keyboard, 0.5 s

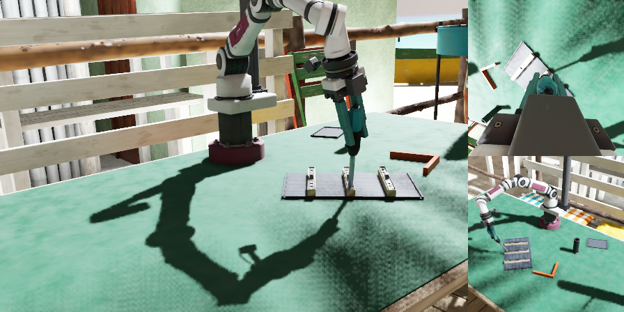R 240 236 983, 25 96 16, -83 29 -48, 27. Camera 396, -1 26 96, 100 5 0

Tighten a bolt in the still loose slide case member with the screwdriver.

> x26
